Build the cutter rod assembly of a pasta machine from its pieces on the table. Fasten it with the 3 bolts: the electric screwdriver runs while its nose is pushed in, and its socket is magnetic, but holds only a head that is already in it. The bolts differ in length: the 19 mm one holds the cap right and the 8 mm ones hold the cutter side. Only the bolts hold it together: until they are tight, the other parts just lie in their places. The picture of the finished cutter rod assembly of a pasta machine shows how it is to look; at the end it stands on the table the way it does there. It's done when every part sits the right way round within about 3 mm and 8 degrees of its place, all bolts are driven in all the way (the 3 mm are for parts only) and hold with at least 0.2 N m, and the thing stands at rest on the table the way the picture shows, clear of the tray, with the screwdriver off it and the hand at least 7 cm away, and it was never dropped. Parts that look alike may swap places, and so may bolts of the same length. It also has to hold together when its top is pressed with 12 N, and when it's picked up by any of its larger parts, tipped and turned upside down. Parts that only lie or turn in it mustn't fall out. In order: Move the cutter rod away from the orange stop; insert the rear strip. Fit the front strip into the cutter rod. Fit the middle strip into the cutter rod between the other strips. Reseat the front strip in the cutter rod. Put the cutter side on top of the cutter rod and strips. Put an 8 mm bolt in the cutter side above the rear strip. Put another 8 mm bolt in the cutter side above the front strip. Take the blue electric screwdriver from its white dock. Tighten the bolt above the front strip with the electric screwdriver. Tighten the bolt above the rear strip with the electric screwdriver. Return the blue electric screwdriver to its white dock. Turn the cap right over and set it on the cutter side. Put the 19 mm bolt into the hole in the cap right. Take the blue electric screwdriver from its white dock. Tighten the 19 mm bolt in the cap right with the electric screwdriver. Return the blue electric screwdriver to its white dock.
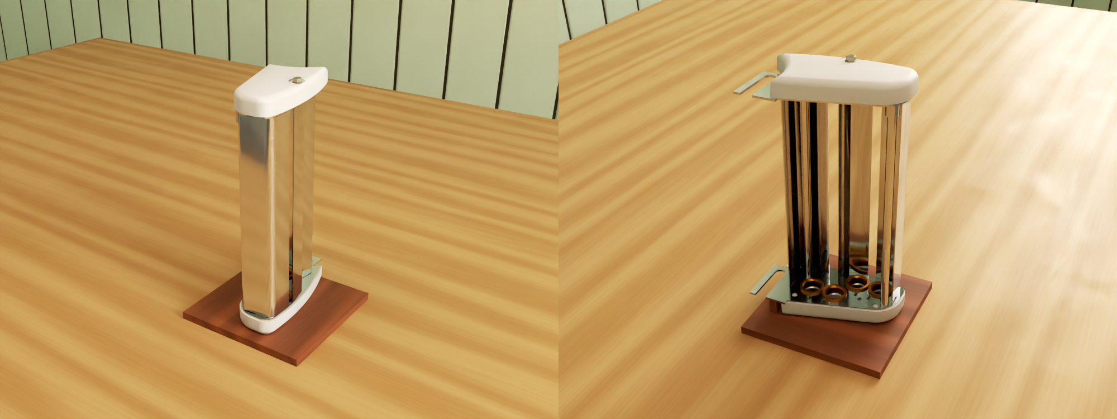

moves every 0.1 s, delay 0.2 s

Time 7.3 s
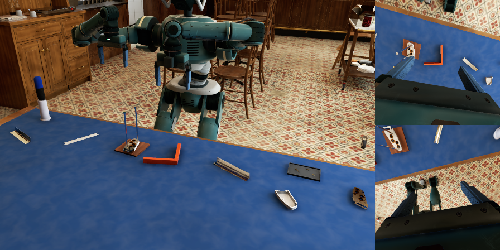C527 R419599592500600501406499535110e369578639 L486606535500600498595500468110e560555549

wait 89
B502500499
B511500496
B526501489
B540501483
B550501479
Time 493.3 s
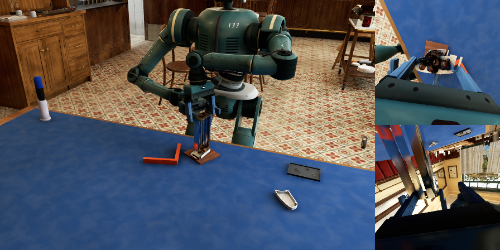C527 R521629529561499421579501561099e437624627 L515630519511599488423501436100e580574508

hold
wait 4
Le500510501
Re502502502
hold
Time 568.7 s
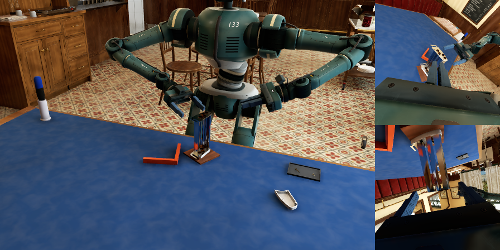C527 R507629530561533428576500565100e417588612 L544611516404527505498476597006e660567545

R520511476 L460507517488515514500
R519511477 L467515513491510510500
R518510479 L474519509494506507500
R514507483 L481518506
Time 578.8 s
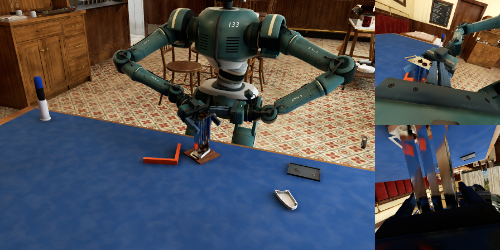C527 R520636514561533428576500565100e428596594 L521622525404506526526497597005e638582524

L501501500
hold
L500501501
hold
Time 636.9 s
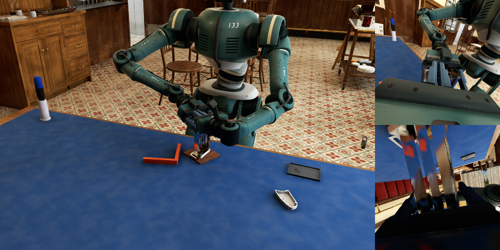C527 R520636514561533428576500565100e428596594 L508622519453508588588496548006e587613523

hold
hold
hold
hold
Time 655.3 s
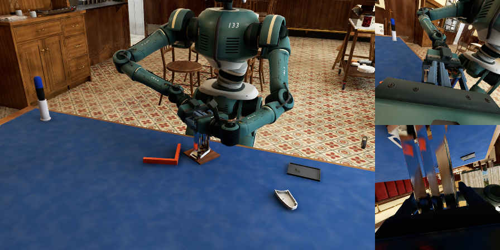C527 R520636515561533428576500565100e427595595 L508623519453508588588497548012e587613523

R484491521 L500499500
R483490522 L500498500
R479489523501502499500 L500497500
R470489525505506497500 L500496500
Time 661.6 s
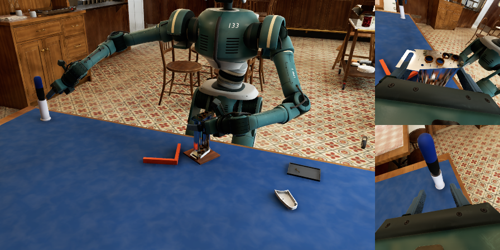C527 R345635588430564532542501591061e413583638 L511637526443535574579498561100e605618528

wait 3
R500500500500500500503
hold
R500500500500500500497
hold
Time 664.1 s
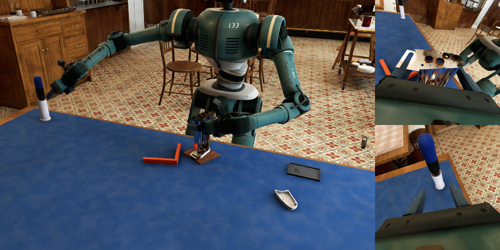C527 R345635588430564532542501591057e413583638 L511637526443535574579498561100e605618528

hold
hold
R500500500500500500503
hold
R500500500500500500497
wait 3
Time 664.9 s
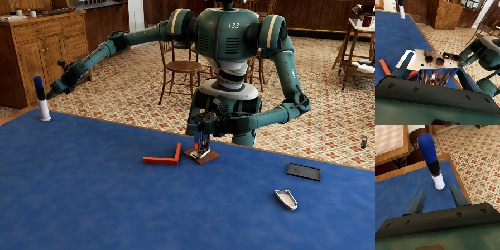C527 R345635588430564532542501591056e413583638 L511637526443535574579498561100e605618528

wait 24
R497501501500500499494
R487504506e499497498
R478507510
R473508512
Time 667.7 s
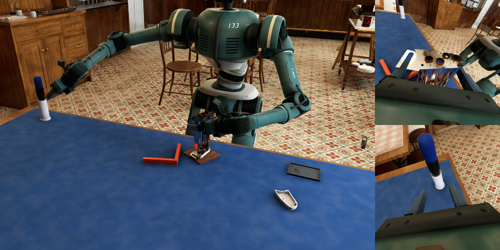C527 R344635588431565532542500591050e413583638 L511637526443535574579498561100e605618528

R474507512499500499500
R474504513
R476501511500499500500
R480500508
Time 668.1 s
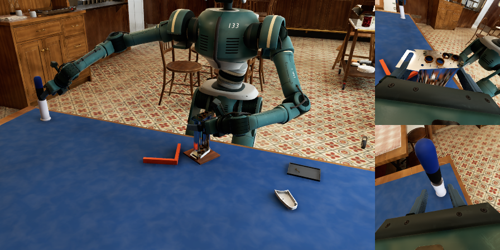C527 R333638593431566532542500591050e413584636 L511637526443535574579498561100e605618528

R487500506500500501460
R494500503500500500460
R498499501500500500460
R500499500500500500462
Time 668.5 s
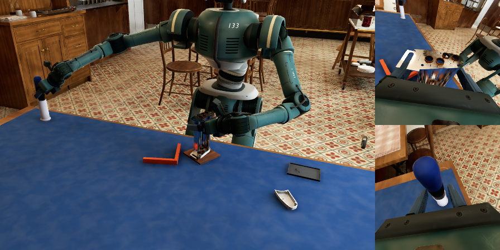C527 R325639597431565532542500591043e413585634 L511637526443535574579498561100e605618528

hold
hold
hold
hold
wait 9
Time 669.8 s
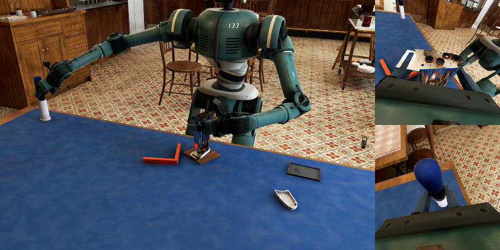C527 R325639597431565531541500591034e413585634 L511637526443535574579498561100e605618528

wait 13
R500495501
R500487501
R500478500
R501472499
R500467500
R500464499
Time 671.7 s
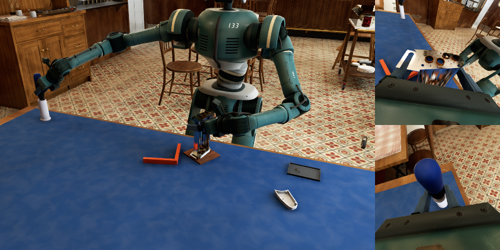C527 R325633597431566532542500591034e413582636 L511637526443535574579498561100e605618528

R501463499
R500463500
R500460500500499501500
R499454499500497501500
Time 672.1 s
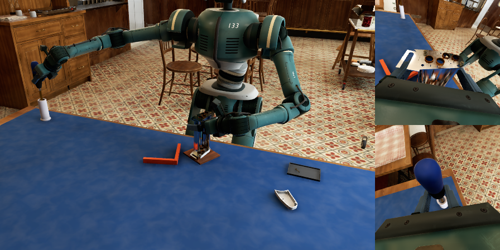C527 R325618597431566531542500591034e412577638 L511637526443535574579498561100e605618528

R502450497500494500500e499484507
R505448495500492500500
R514455492500490501500
R527464486500489501500
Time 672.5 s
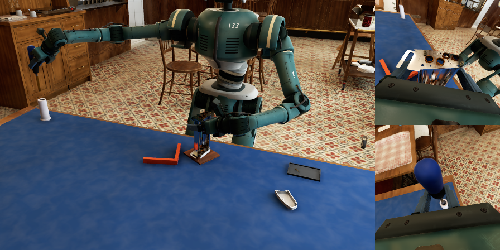C527 R326598596430566527536500593034e412571641 L511637526443535574579498561100e605618528

R537477481501489500500
R544488478500488500500
R547496477500486500500
R547499477500486500500
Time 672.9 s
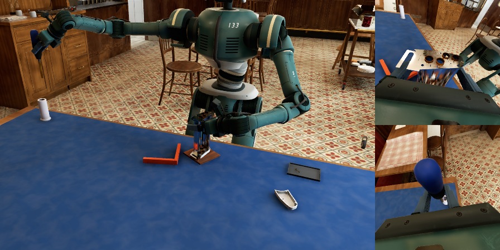C527 R338584590426565515520500598034e413569648 L511637526443535574579498561100e605618528

R547500476500485499500
R548500475500484499500
R549499475500484500500
R549499475500484500500
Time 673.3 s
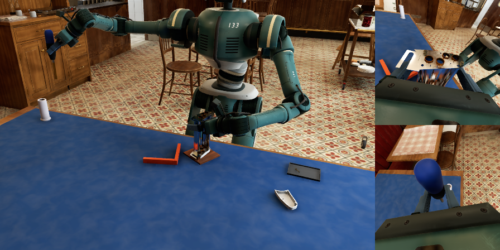C527 R359584580424565499498500600034e414567654 L511637526443535574579498561100e605618528

R548499476500483499500
R549500476500483499500
R550500475500482500500
R549499474499482500500
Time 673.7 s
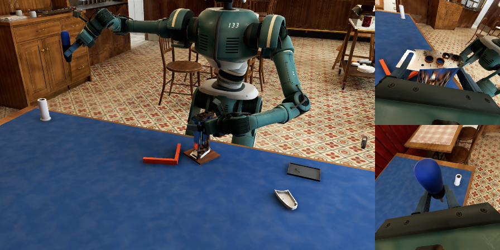C527 R380583570427565480474500597034e414567654 L511637526443535574579498561100e605618528

R549499475499482500500
R549500476500481500500e497501488
R549500476500481499500 Le500502501
R549498476500482499500e496502481
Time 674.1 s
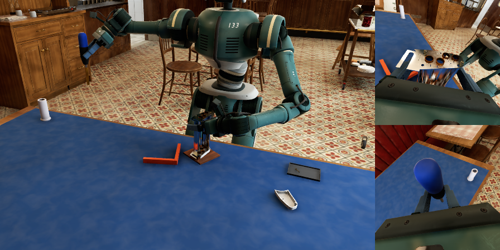C527 R402583560434565462449500586034e413568650 L511637526443535574579498561100e605618528

R551499476500482500500 Le500503500
R550498477499482500500e496502474
R550499477500482500500
R550496477500482500500
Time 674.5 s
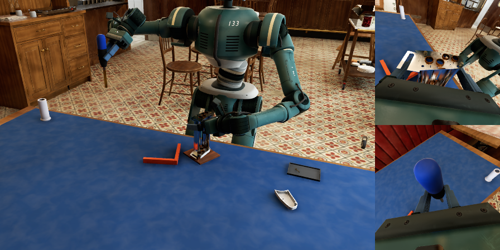C527 R423583551447565446428500569034e411571640 L511637526443535574579498561100e605619529

R551499478500482500500
R550498478499483500500
R551499478499484500500
R550499479500484500500
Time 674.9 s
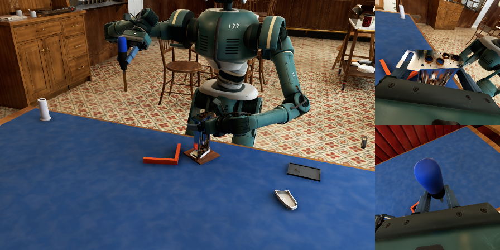C527 R445582542463565434412500548034e412572624 L511637526443536574579498561100e605619528

R550498479500484500500e510500459
R550497479500485500500
R550498479500486499500
R549499480500487499500
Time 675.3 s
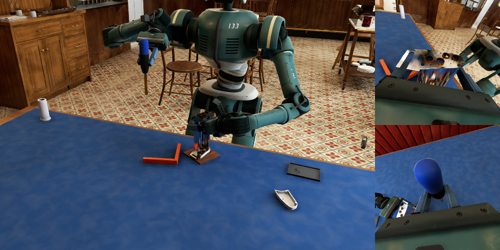C527 R467582533480565427404500526034e416573605 L511637526443535574579498561100e604618529

R549498480499487500500e520498461
R549498480499488500500
R549499480499489500500
R548501481500490500500
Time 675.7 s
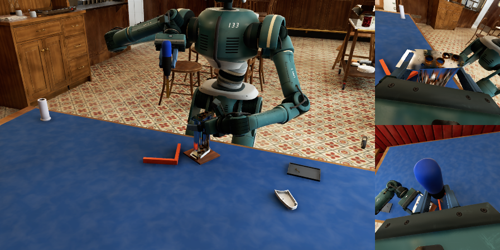C527 R488582524495565425400500507034e425573588 L511637526443535574579498561100e605619529

R541508484500492500500
R531517488499494500500
R519523492499496499500
R508522497e502511500
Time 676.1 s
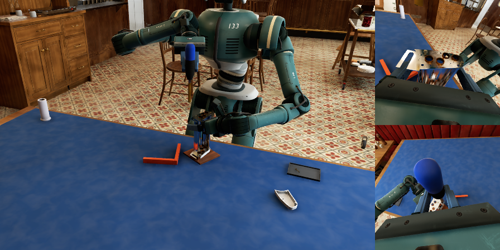C527 R507584517504565425400500494034e436575576 L511637526443535574579498561100e605619528

R502516500
R500507501500500500500
hold
R499499501
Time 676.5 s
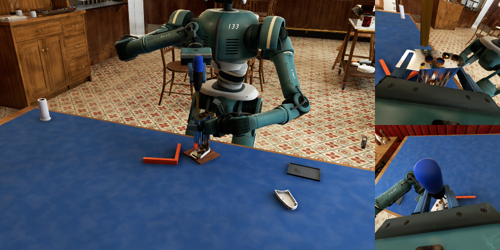C527 R511592515507565424400500491034e436579576 L511637526443535574579498561100e605619528

hold
hold
hold
hold
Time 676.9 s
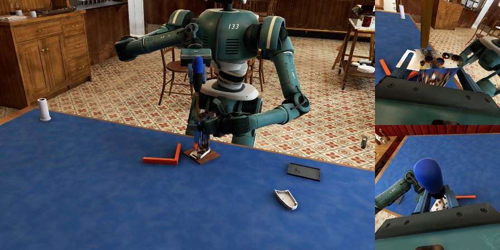C527 R511592515507565425400500491034e436578576 L511637526443535574579498561100e605619528

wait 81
R500500503
R499501505
R498502505
R499502502
R500502501
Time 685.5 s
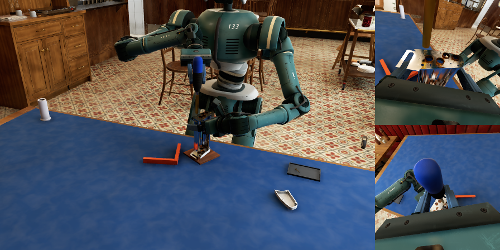C527 R510593517507565424400500491034e435579577 L511637526443535574579498561100e605619528

hold
hold
R500499500
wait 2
R500499500
hold
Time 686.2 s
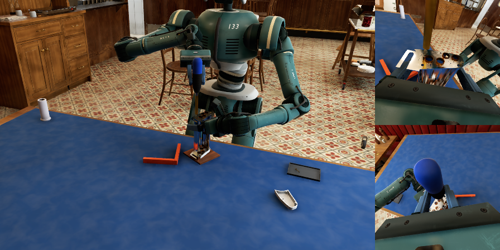C527 R510594517507565425400500491034e435579577 L511637526443535574579498561100e605619528

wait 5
R500500500
R500501500
hold
R500501501
hold
R500500500
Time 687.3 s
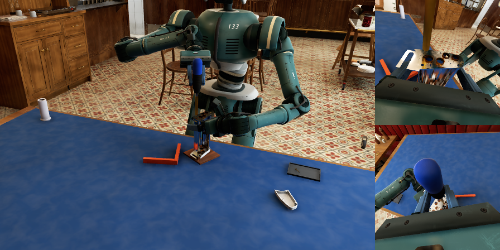C527 R510594517507565425400500491034e435580577 L511637526443535574579498561100e605619528

R500500500
R500501500
hold
hold
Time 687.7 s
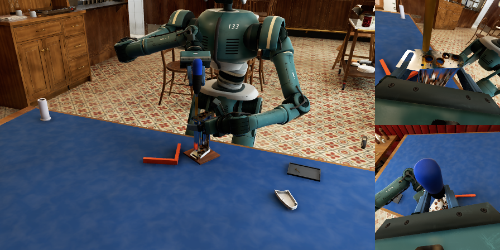C527 R510595517507565425400500491034e435580577 L511637526443535574579498561100e605619528

R500500501
hold
hold
R500499500
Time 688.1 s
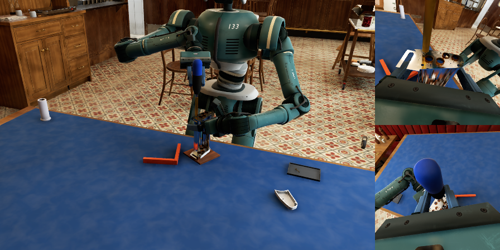C527 R510595517507565424400500491034e435580578 L511637526443535574579498561100e605619528

hold
hold
hold
hold
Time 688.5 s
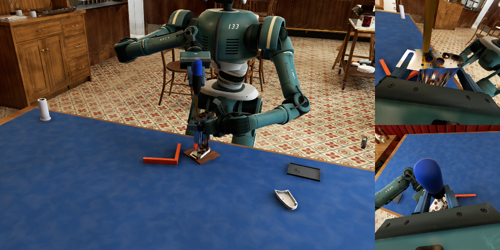C527 R510595517507565425400500491034e435580578 L511637526443535574579498561100e605619528

hold
hold
hold
hold
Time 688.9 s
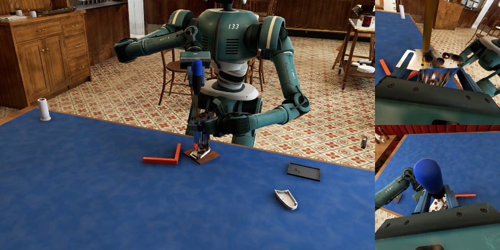C527 R510595517507565425400500491034e435580578 L511637526443535574579498561100e605619528

hold
R500500500
R500500499
hold
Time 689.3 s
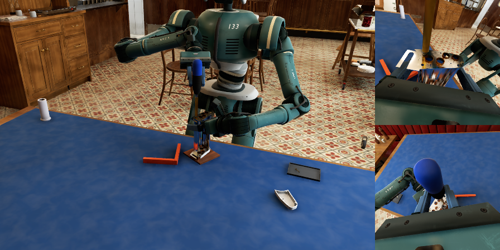C527 R510595517507565425400500491034e435580578 L511637526443535574579498561100e605619528

R500500498
hold
R500500498
R500499499
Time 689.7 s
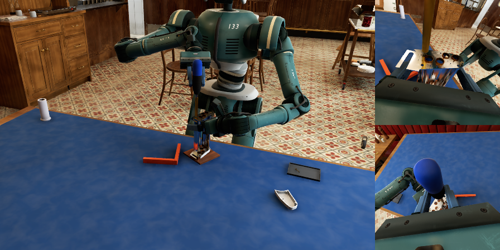C527 R510595516507566425400500491034e435580577 L511637526443535574579498561100e605619528

hold
hold
hold
hold
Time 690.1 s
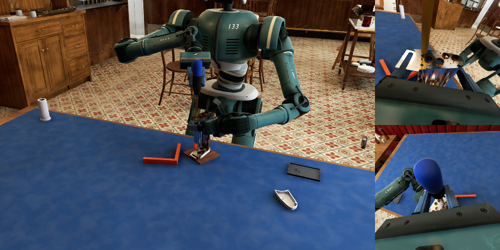C527 R510595516507565425400500491034e435581577 L511637526443535574579498561100e605619528

R500499501
hold
R500500501
hold
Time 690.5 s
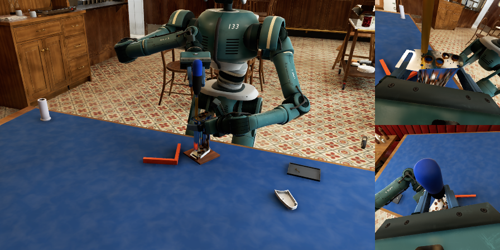C527 R510595516507565425400500491034e435580577 L511637526443535574579498561100e605619528

R500501501
hold
R499500501
R499500500
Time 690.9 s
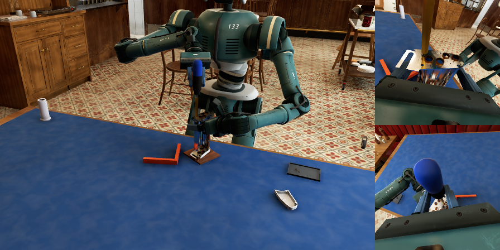C527 R510596516507565424400500491034e435581578 L511637526443535574579498561100e605619528

hold
R500500499
hold
R501500500
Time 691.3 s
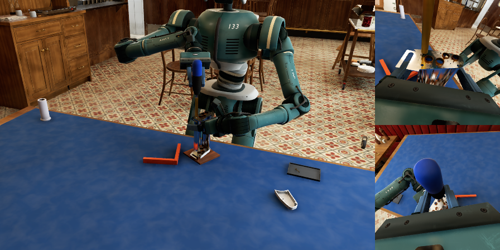C527 R510596516507565424400501491034e435581578 L511637526443535574579498561100e605619528

hold
hold
R500500501
hold
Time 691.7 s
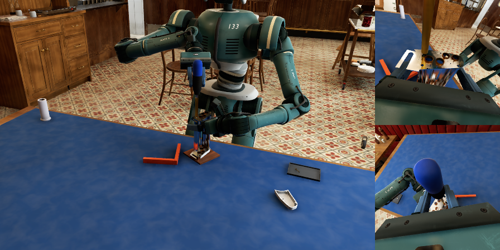C527 R510596516507565424400500491034e435581577 L511637526443535574579498561100e605619528

R499500501
hold
hold
R500500500
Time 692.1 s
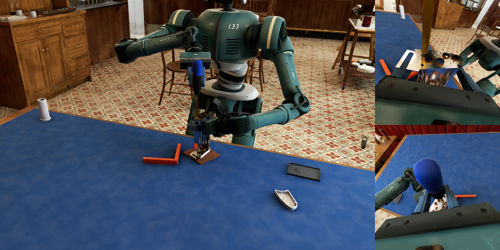C527 R510596516507565424400501491034e435581578 L511637526443535574579498561100e605619528

hold
hold
hold
hold
